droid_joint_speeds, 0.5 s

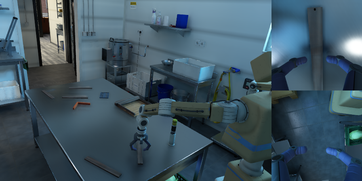R joints 92 40 -109 59 -74 10 16, 467 -428 103, 1 0 -100, -8 100 0, 44, tips 0 -31 130, 0 30 131. L joints 83 57 -120 55 -56 16 -13, 372 577 17, 0 0 -100, 29 96 -1, 44, tips 0 31 130, 0 -30 130. Torso joints 506. Base. Camera -648 1023 894, 87 -33 -37, -33 -94 7

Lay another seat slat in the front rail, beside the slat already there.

[0.00, 0.00, 0.00, 0.00, 0.00, 0.00, 0.00, 0.65, 0.000, 0.000, 0.000, 0.000, 0.000, 0.000, -0.05, -0.04, 0.00, -0.05, 0.03, 0.02, 0.00, 0.65, 0.000, -0.003, -0.001, 0.000, 0.000, 0.000, 0.000, 0.000, 0.000, 0.000]
